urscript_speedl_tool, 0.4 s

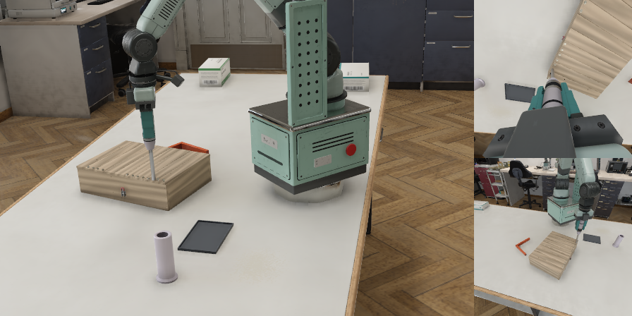R -256 549 1606, 0 100 1, -10 -1 99, 32. Camera 772, -2 37 93, 100 5 0

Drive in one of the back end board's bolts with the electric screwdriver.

speedl(in_tool([0.000, 0.000, 0.000, 0.00, 0.00, 0.00]), a=5)
rq_move(255)
